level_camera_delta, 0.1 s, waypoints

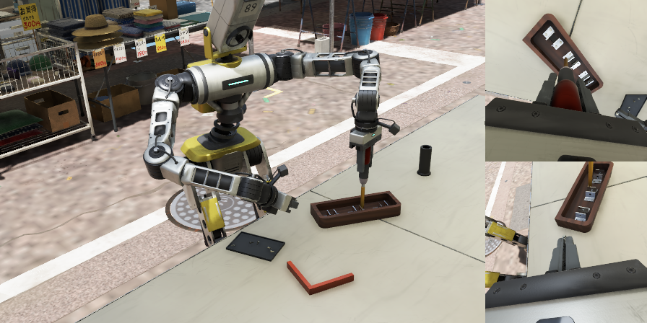R 99 834 1415, 59 58 56, 68 1 -73, 2. L 325 759 1495, -1 100 -1, -66 -2 -75, 34. Base. Camera 930, -3 43 90, 100 6 0

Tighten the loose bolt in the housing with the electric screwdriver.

R500500500500500500502 L499501499500500500490 B500500500
